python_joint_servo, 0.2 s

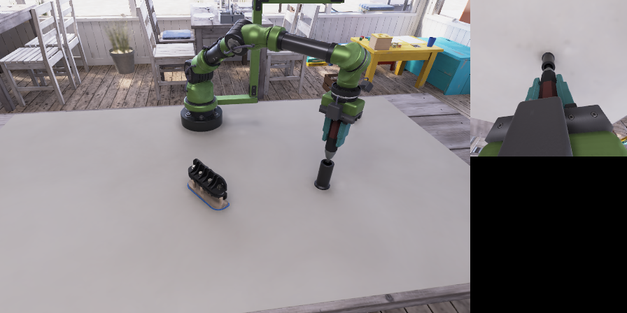R joints -25 52 34 48 -59 103 70, 439 351 172, 0 0 -100, -79 -61 0, 31. Camera 1067 -12 604, -80 11 -60, 13 99 1
arm.servo_j([-0.429, 0.908, 0.600, 0.843, -1.027, 1.805, 1.216])
arm.gripper.move(0.031)

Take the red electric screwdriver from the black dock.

arm.servo_j([-0.473, 0.903, 0.557, 0.715, -1.065, 1.952, 1.107])
arm.gripper.move(0.000)
